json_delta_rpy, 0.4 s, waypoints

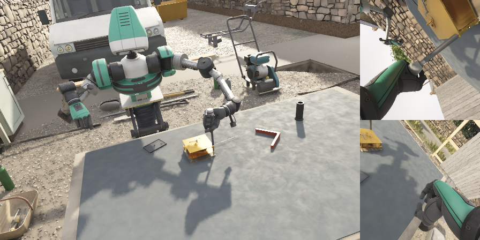R 500 -301 994, 0 0 -100, 94 35 0, 3, tips 17 34 106, 18 60 108, 7 43 74, -10 40 66, -21 39 59. L 725 227 958, 86 -50 -3, 50 86 6, 0, tips 35 -65 102, 20 -38 68, 5 -37 68, -9 -32 64, -22 -31 61. Base. Camera 1677 -82 1563, -86 17 -47, 26 95 -14

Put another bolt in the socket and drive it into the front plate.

{"right": {"position": {"x": 0.5, "y": 0.4, "z": 0.0}, "thumb": {"thumb_x": 0.0, "thumb_y": -0.2, "thumb_z": 0.0}, "index": {"index_x": -0.1, "index_y": 0.1, "index_z": 0.0}, "middle": {"middle_x": 0.0, "middle_y": 0.0, "middle_z": 0.1}, "ring": {"ring_x": 0.0, "ring_y": 0.0, "ring_z": 0.1}, "little": {"little_x": 0.1, "little_y": -0.1, "little_z": -0.1}}, "left": {"position": {"x": -0.7, "y": 0.3, "z": -5.2}, "thumb": {"thumb_x": -1.2, "thumb_y": -4.2, "thumb_z": -2.4}, "index": {"index_x": 1.1, "index_y": -6.0, "index_z": -12.0}, "middle": {"middle_x": 0.0, "middle_y": -6.0, "middle_z": -11.0}, "ring": {"ring_x": -1.1, "ring_y": -9.9, "ring_z": -9.1}, "little": {"little_x": -0.7, "little_y": -10.9, "little_z": -13.0}}}
